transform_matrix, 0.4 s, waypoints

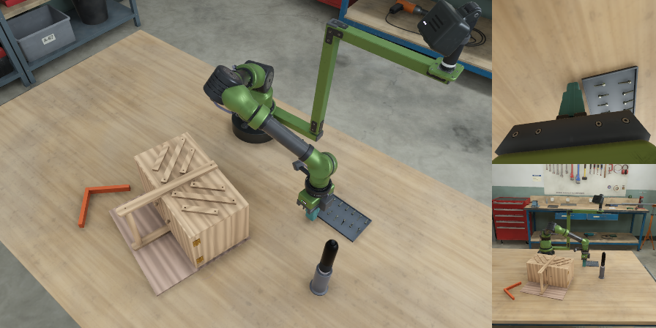R 200 361 779, 0 0 -100, -99 16 0, 0. Camera 813 622 1745, -50 -41 -76, -63 77 0
matrix: -0.158 -0.987 0.002 0.200 -0.987 0.158 -0.002 0.361 0.002 -0.002 -1.000 0.779; gripper: 0.000

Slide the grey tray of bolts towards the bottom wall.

matrix: -0.038 -0.999 0.002 0.195 -0.999 0.038 -0.001 0.364 0.001 -0.002 -1.000 0.796
